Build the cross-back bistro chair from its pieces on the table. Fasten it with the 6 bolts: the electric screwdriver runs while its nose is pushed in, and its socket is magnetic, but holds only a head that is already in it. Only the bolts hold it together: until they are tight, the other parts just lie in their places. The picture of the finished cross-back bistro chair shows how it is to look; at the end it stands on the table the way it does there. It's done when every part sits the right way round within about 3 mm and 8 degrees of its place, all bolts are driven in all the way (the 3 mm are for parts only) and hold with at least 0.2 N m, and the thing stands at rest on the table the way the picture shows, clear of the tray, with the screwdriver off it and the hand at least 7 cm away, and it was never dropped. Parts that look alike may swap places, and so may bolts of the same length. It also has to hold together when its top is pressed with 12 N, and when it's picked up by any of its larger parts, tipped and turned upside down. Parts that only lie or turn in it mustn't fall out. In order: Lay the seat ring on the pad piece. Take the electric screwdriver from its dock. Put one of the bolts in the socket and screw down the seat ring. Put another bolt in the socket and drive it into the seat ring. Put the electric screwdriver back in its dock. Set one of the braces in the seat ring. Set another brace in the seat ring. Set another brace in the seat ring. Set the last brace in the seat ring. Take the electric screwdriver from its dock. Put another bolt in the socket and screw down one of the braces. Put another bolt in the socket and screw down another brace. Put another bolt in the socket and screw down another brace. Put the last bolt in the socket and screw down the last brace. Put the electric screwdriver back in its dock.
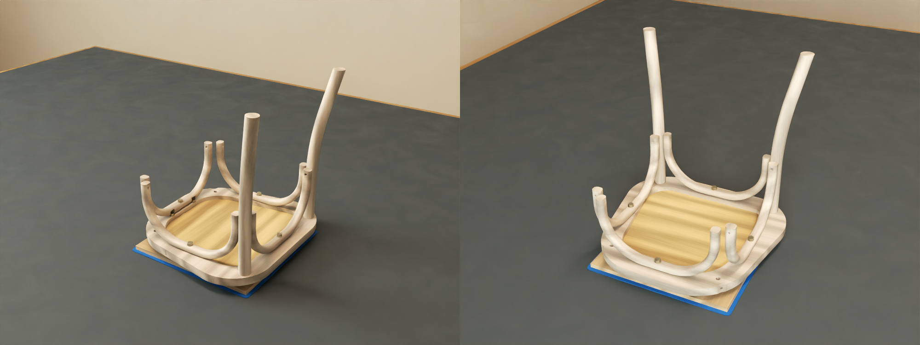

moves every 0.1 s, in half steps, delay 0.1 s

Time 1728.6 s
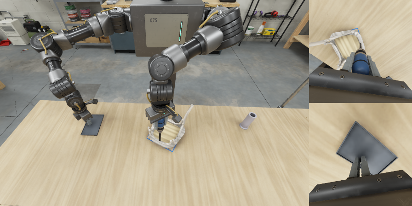C547 R399676373500600500575500434006e369576417 L505634340500600501413500452036e555543369

hold
R500500500500500500497
hold
hold
R500500500500500500507
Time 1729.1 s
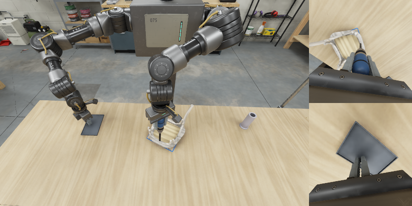C547 R399676374500600500575500434006e369576417 L505634340500600501413500452036e555543369

R502500500500496500500 L500510500
R504500500500490500500
R508500500500480500500 L500510498
R510498498500468500500e504492490
R512498498500464500500
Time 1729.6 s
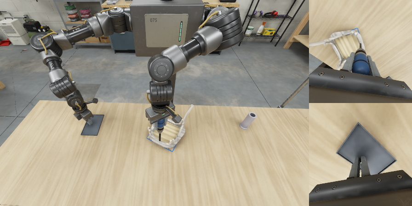C547 R400676374500600500583500444006e369575416 L505634340500600501413500451036e555543369

R514500498500462500500
R512502500500470500500
R506504500500480500515 L498510500
R502502500500490500506
hold
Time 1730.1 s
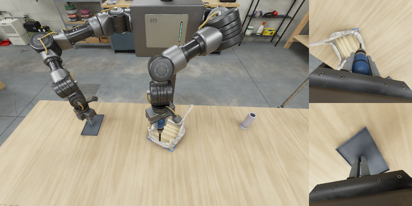C547 R402676374500600500593500463010e370575415 L505635340500600501413501451036e554543370

hold
hold
hold
hold
hold
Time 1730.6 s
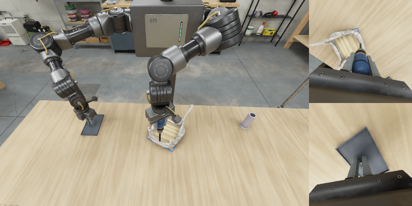C547 R402676374500600500593500463012e370575415 L505635340500600501413501451036e554543370

hold
hold
L500508500
hold
hold
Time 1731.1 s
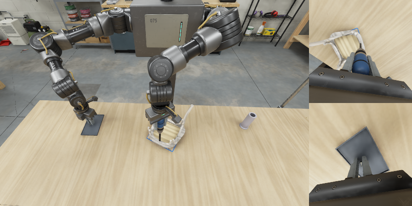C547 R402676374500600500593500463012e370575415 L505635340500600501413500451036e555543370

R500494498
R498486498
R496476488500504500500
R492470480500510500497 L500510500
R493472474500510500507
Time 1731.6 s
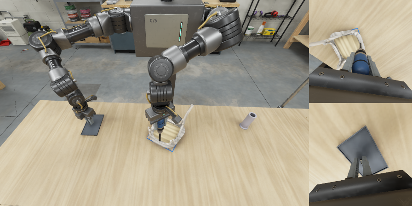C547 R401672372500600500592499461012e370573415 L505635340500600501413500451036e555543370

R492478476500508500500
R496488486
hold
R500500498
R500500498500502500500
